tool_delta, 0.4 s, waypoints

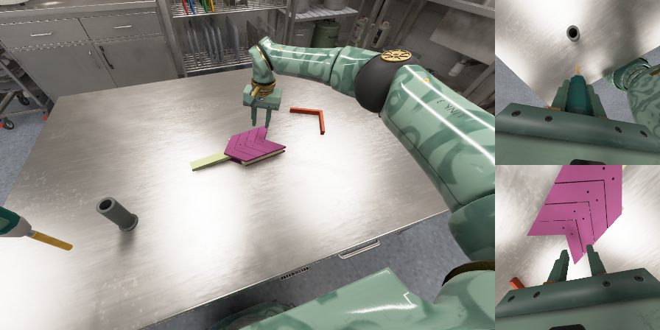R 46 423 515, 0 100 -1, -97 1 25, 34. L -331 227 95, 0 100 0, 88 0 -48, 30. Base. Head -18 52. Camera 498, 0 79 62, 100 0 0

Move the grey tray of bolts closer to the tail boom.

R499499501500500500500 L502501499501500500470 B499414517 E501500
